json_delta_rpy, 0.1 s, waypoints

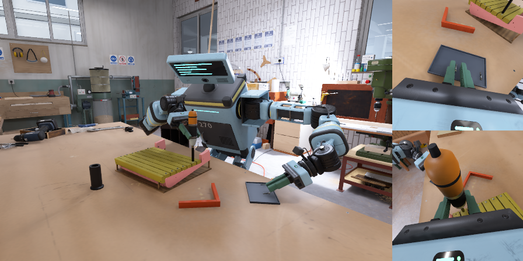R 550 186 940, 23 80 -55, 96 -27 1, 35. L 512 498 792, 50 -70 -50, -81 -58 0, 13. Base. Camera 1240 719 1153, -78 -59 -22, -60 80 0

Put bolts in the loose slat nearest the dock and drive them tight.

{"right": {"position": {"x": 0.2, "y": 0.1, "z": -3.8}, "rotation": {"roll": -0.2, "pitch": 0.4, "yaw": -0.9}, "grip": 0.00}, "left": {"position": {"x": 0.1, "y": 0.0, "z": -0.6}, "rotation": {"roll": 0.0, "pitch": 0.2, "yaw": 0.3}}, "base": {"forward": -0.7, "left": -0.2, "turn_left": 0.0}}
